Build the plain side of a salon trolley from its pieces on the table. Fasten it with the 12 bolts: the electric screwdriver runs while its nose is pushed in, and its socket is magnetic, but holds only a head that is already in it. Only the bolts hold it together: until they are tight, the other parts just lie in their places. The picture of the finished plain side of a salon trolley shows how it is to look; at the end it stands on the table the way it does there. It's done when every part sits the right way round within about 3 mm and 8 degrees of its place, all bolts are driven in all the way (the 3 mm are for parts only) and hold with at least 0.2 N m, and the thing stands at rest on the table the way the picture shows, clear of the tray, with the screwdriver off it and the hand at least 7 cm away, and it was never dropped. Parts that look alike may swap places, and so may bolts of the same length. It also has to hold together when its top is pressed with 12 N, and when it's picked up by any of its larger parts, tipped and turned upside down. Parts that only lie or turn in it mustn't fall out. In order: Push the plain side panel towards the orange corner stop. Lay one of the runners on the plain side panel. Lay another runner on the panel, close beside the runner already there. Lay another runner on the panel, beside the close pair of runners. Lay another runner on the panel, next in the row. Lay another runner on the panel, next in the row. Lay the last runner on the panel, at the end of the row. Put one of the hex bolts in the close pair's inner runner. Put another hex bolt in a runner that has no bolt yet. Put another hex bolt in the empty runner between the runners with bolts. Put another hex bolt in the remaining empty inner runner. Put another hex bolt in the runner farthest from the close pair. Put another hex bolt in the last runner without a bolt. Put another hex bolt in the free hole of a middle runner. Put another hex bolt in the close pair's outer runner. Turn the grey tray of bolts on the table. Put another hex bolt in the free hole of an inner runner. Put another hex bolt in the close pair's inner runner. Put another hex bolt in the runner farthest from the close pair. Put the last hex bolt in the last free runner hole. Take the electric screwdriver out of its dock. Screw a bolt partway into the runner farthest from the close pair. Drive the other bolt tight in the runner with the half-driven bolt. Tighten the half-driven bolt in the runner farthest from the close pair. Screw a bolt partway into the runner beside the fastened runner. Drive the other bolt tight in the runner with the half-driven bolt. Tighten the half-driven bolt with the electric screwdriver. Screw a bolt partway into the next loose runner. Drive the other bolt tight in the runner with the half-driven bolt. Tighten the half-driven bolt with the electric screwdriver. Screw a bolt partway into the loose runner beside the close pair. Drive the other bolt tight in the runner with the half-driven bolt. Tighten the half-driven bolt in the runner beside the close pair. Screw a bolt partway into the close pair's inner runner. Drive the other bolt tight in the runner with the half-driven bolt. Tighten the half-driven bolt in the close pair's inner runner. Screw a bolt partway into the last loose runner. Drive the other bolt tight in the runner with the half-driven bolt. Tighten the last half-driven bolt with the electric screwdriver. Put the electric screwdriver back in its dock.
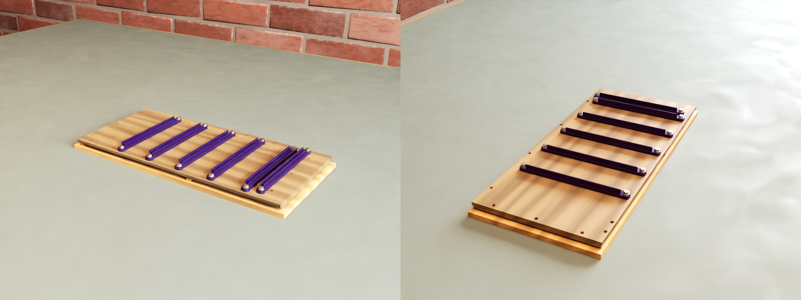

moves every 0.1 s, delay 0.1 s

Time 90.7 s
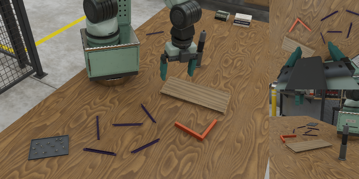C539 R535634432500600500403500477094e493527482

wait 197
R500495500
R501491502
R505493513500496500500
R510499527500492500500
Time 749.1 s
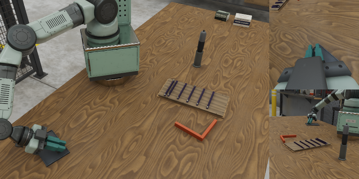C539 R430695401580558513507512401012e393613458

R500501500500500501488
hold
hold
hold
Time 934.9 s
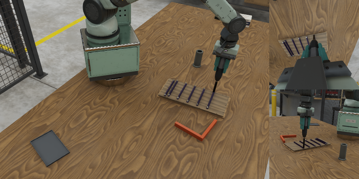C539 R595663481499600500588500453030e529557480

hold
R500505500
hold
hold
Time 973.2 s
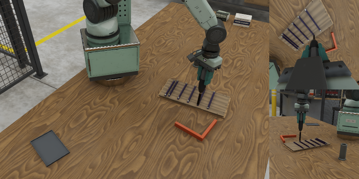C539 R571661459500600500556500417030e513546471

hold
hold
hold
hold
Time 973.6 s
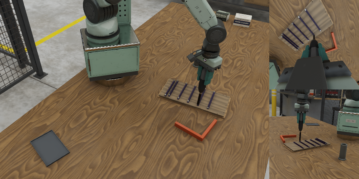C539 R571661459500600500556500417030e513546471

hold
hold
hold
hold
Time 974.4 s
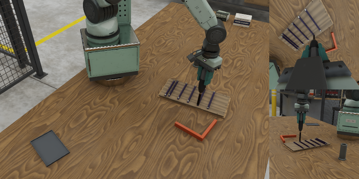C539 R571661459500600500556500417030e513546471

R500501500
R500500500
R500500500
R500500500
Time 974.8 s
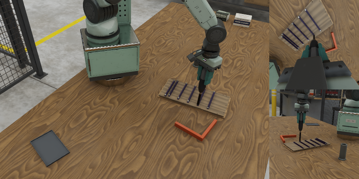C539 R571661459500600500556500417030e513546471

hold
hold
hold
hold
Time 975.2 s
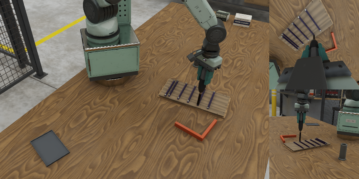C539 R571661459500600500556500417030e513546471

hold
hold
hold
R497501502499500498500
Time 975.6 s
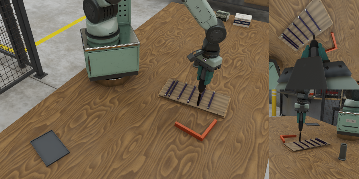C539 R571661459500600500556500417030e513546471

R493501504497500494500
R487502507494500489500
R483503509493500485500
R481504510492500484500
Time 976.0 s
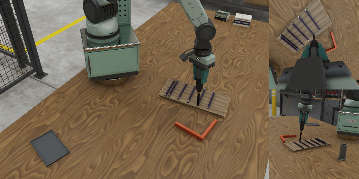C539 R567661461513599493556487418030e510541474

R481505510492500485500
R484506509493500487500
R488505507495500490500
R493503504497500496500
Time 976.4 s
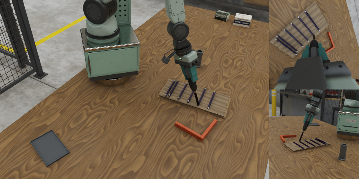C539 R560663465536592482550465421030e514534494

R497500502
R499497500
R501494499
R505492498502500503500
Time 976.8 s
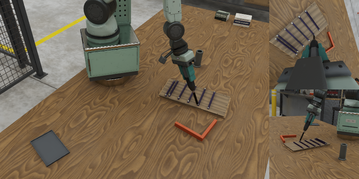C539 R558663466537591481549463421030e517534500

R507492497503499506500
R508493497503497506500
R509495500502494506500
R513495507502490507500
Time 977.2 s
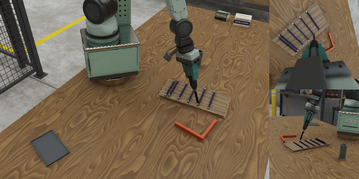C539 R561660465530594485554470421030e510532491

R519495516503488509500
R523496524503487509500
R526497530504487509500
R527497532504487510500
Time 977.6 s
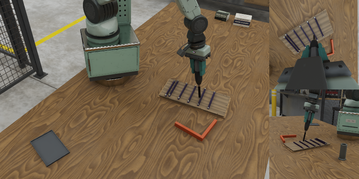C539 R569659473519598494571482432030e507536479

R528497532503487510500
R526498529503487510500
R522499523504488509500
R516500512503490507500
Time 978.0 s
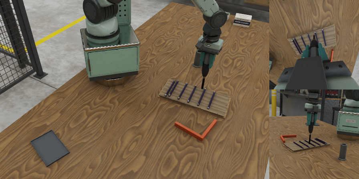C539 R582658486502600502585500448030e518547476

R510500505502493505500
hold
hold
R500499500
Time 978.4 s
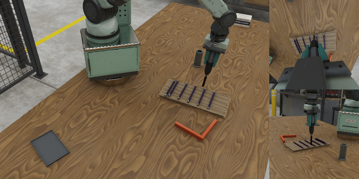C539 R584658488497600504588504453030e521551475

hold
Re505493516
Re505493516
Re505493516
Re505493516
Re505493516
Re505493516
Re505493516
Re505493516
Re505493516
Re505493516
Re505493516
Re505493516
Re505493516
Re505493516
Re505493516
Re505493516
Re505493516
Re505493516
Re505493516
Re505493516
Re505493516
Re505493516
Re505493516
Re505493516
Re505493516
Re505493516
Re505493516
Re505493516
Re505493516
Re505493516
Re505493516
Re505493516
hold
R501499500
R501500500499500500500
R501500499
R501500499
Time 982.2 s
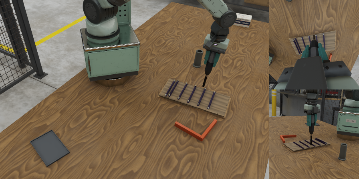C539 R585658488497600503588504453030e521551475

R501500499499500499500
R501500500
R501500500499500500500
R501500499499500500500
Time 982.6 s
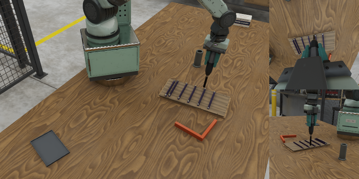C539 R585659487498600502588503453030e522551476

R501500499
R501500500
R501500500499500500500
R501500499
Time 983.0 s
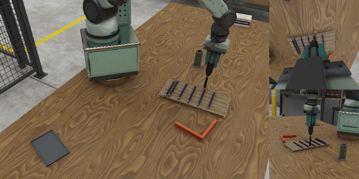C539 R586659487498600501588502453030e522551476

R501500499499500499500
R501500500
R501500501
R501501500
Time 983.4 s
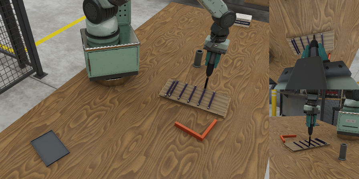C539 R586660487499600500588501453030e523551477

R500501500
R500502500
R499503499501500499500
R498503499
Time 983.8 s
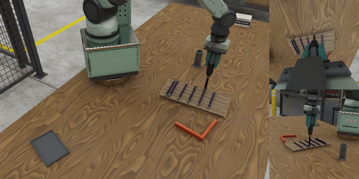C539 R586660487499600500588501453030e523551477

R498502499501500499500
R499502500
hold
hold
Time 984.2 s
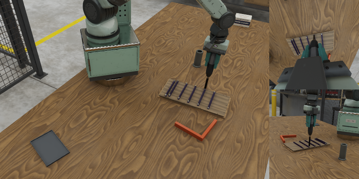C539 R586660487500600501588500453030e522551476

Re505493517
hold
hold
hold
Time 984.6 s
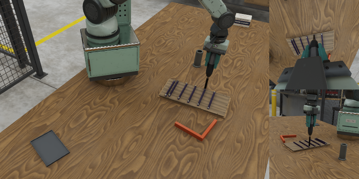C539 R586660487500600501588500453030e523549480

R500500500
R500497500
R500494500
R500492500500499500500
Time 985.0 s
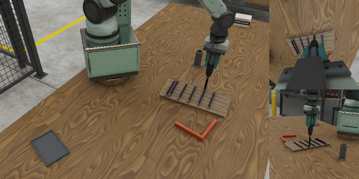C539 R586659487500600501588500453030e523549481

R500494500500496500500
R500497500501492500500
R499498499502488501500
R498498499501485501500
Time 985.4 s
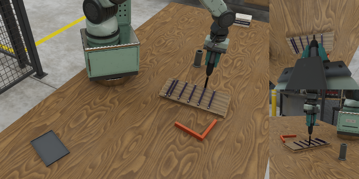C539 R585658486500600502593501464030e522549479

R497498500501484501500
R496499501501484502500
R497499500501484502500
R499498500501484502500
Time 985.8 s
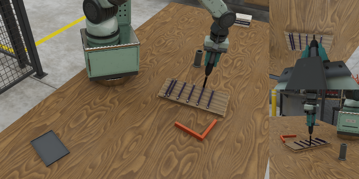C539 R584658487498600503599503484030e521550477

R499498500501488501500
R499499500501492501500
hold
R500499500500499501500
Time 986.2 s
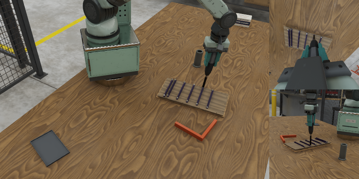C539 R584658486496600504600504500030e521551475

R500498500
hold
hold
hold
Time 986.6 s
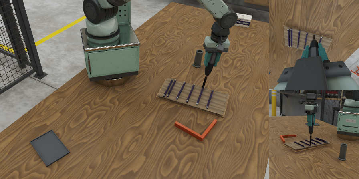C539 R584658486496600504600504500030e521552474

hold
hold
hold
hold
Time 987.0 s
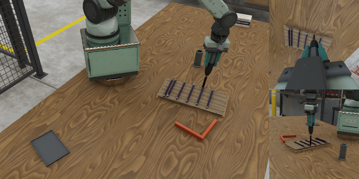C539 R584658486496600504600504500030e521552474

hold
hold
hold
hold
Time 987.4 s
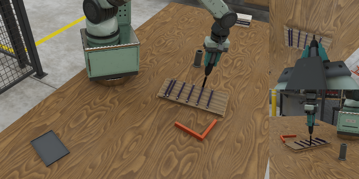C539 R584658486496600504600504500030e521552474

hold
hold
hold
hold
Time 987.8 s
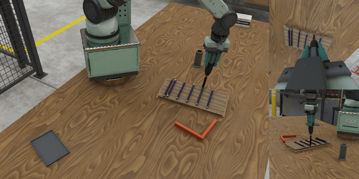C539 R584658486496600504600504500030e521552474

hold
hold
hold
hold
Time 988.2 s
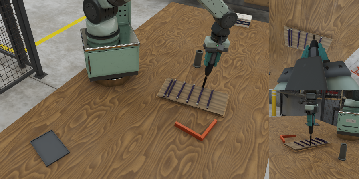C539 R584658486496600504600504500030e521552474

hold
hold
hold
hold
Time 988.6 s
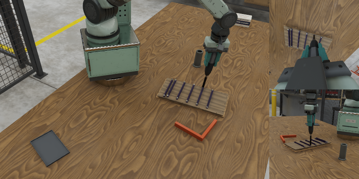C539 R584658486496600504600504500030e521552474

hold
hold
hold
hold
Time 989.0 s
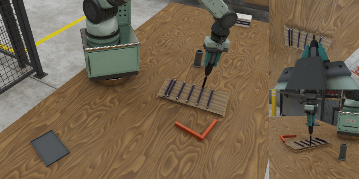C539 R584658486496600504600504500030e521552474

hold
hold
hold
hold
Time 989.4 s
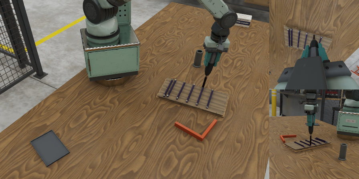C539 R584658486496600504600504500030e521552474

hold
hold
hold
hold
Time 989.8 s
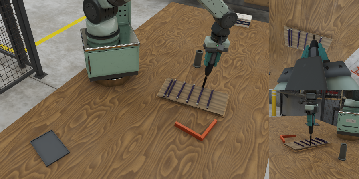C539 R584658486496600504600504500030e521552474

hold
hold
hold
hold
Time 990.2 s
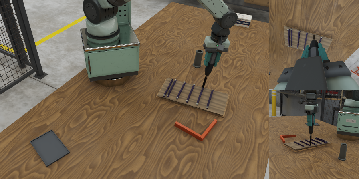C539 R584658486496600504600504500030e521552474

hold
hold
hold
hold
